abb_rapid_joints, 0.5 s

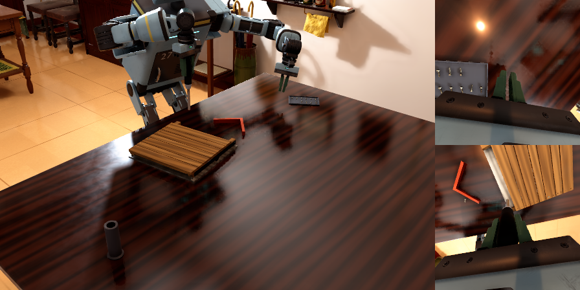R joints 140 41 -90 96 -73 102 46, 516 -217 288, 0 0 -100, 17 -99 0, 30. L joints 93 63 -65 99 -89 80 -21, 520 329 71, 6 -30 -95, -80 -58 14, 8. Torso joints 362. Base. Camera 1921 -1150 920, -69 53 -50, 61 79 0
T_ROB_R: MoveAbsJ [140.4,41.3,-89.8,95.8,-73.3,101.6,46.2], vmax, fine, tool0;
T_ROB_R: g_MoveTo 29.5;
T_ROB_L: MoveAbsJ [93.5,62.8,-65.4,99.0,-88.8,79.8,-20.7], vmax, fine, tool0;
T_ROB_L: g_MoveTo 7.6;
Set_torso [361.6];
Set_base [0.0,0.0,0.0];

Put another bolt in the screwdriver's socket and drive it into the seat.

T_ROB_R: MoveAbsJ [140.2,53.8,-90.8,97.4,-76.2,103.3,35.2], vmax, fine, tool0;
T_ROB_R: g_MoveTo 0.0;
T_ROB_L: MoveAbsJ [96.5,63.2,-72.2,94.2,-100.2,86.6,-16.8], vmax, fine, tool0;
T_ROB_L: g_MoveTo 8.8;
Set_base [0.0,0.1,0.0];
